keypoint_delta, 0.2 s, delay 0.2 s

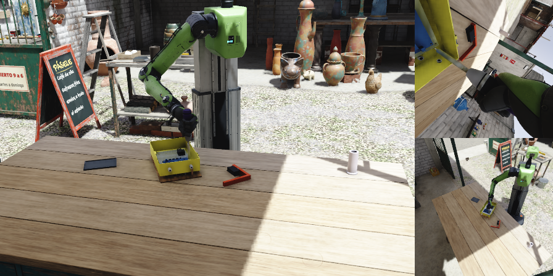R -112 616 1646, -16 15 -97, 98 17 -13, 0, tips 36 65 102, 19 35 72, 6 34 71, -9 30 67. Base. Camera 1590, -1 37 93, 100 3 0

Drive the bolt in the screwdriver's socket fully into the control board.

R501502505503500499503500499t498510494i501510480m500507483r499512482 B500500500
